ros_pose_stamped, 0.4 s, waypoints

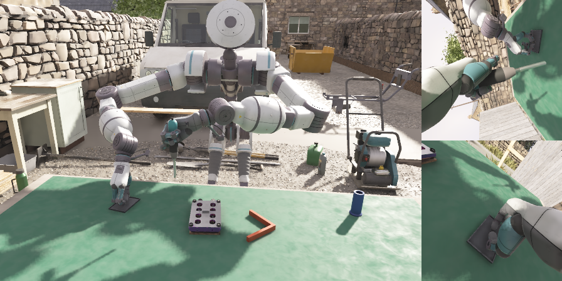R 761 -383 9, 3 0 -100, 100 1 3, 0, tips 24 44 133, 27 73 135, 9 55 93. L 860 -178 306, 81 -43 -39, 45 89 -4, 0, tips 85 -118 97, 30 -39 89, 7 -40 73. Base. Camera 1878 126 689, -94 -12 -33, -13 99 0
right_pose: {position: {x: 0.7614, y: -0.3829, z: 0.0088}, orientation: {x: 0.704, y: 0.710, z: 0.013, w: 0.012}}
right_gripper: {position: 0.0000}
right_thumb: {thumb_x: 0.0244, thumb_y: 0.0442, thumb_z: 0.1334}
right_index: {index_x: 0.0268, index_y: 0.0730, index_z: 0.1355}
right_middle: {middle_x: 0.0089, middle_y: 0.0547, middle_z: 0.0926}
left_pose: {position: {x: 0.8601, y: -0.1780, z: 0.3062}, orientation: {x: 0.185, y: 0.813, z: -0.143, w: 0.533}}
left_gripper: {position: 0.0000}
left_thumb: {thumb_x: 0.0848, thumb_y: -0.1182, thumb_z: 0.0975}
left_index: {index_x: 0.0302, index_y: -0.0386, index_z: 0.0893}
left_middle: {middle_x: 0.0071, middle_y: -0.0401, middle_z: 0.0728}
base: {forward: 0.0000, left: 0.0000, turn_left: 0.000}

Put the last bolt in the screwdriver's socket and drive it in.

right_pose: {position: {x: 0.7605, y: -0.3824, z: 0.0043}, orientation: {x: 0.704, y: 0.710, z: 0.013, w: 0.012}}
right_thumb: {thumb_x: 0.0245, thumb_y: 0.0441, thumb_z: 0.1335}
right_index: {index_x: 0.0272, index_y: 0.0728, index_z: 0.1355}
right_middle: {middle_x: 0.0089, middle_y: 0.0540, middle_z: 0.0930}
left_pose: {position: {x: 0.8596, y: -0.1778, z: 0.3070}, orientation: {x: 0.185, y: 0.815, z: -0.142, w: 0.531}}
left_thumb: {thumb_x: 0.0829, thumb_y: -0.1183, thumb_z: 0.0978}
left_index: {index_x: 0.0311, index_y: -0.0388, index_z: 0.0825}
left_middle: {middle_x: 0.0072, middle_y: -0.0452, middle_z: 0.0710}
